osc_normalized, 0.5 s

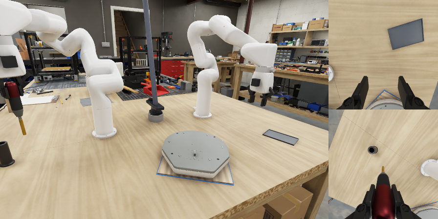R 204 -634 301, -1 0 -100, -56 83 1, 33. L 391 419 191, 0 1 -100, 100 0 0, 60. Camera 979 -419 456, -84 41 -34, 43 90 2

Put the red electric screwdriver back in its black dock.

[-0.176, -0.486, -0.068, 0.002, 0.006, -0.416, 1.00, 0.000, 0.001, 0.000, 0.000, 0.000, 0.000, -0.36]
